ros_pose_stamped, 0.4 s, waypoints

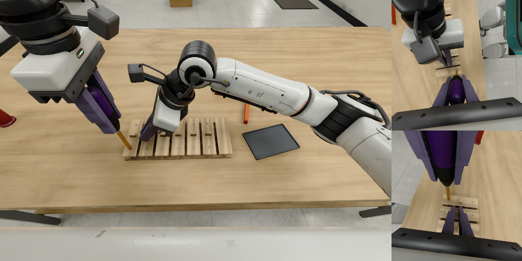R 392 142 57, 0 56 -83, 100 0 0, 11. L 359 184 158, 1 0 -100, -100 0 -1, 31. Base. Camera 142 0 429, 58 0 -82, 0 -100 0
right_pose: {position: {x: 0.3919, y: 0.1418, z: 0.0568}, orientation: {x: -0.677, y: -0.675, z: -0.208, w: 0.206}}
right_gripper: {position: 0.0109}
left_pose: {position: {x: 0.3593, y: 0.1843, z: 0.1582}, orientation: {x: -0.706, y: 0.708, z: -0.004, w: 0.001}}
left_gripper: {position: 0.0312}
base: {forward: 0.0000, left: 0.0000, turn_left: 0.000}

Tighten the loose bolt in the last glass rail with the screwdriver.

right_pose: {position: {x: 0.3921, y: 0.1416, z: 0.0551}, orientation: {x: -0.677, y: -0.675, z: -0.206, w: 0.206}}
right_gripper: {position: 0.0103}
left_pose: {position: {x: 0.3593, y: 0.1843, z: 0.1543}, orientation: {x: -0.706, y: 0.708, z: -0.002, w: 0.001}}
left_gripper: {position: 0.0000}
base: {forward: 0.0001, left: -0.0001, turn_left: 0.000}
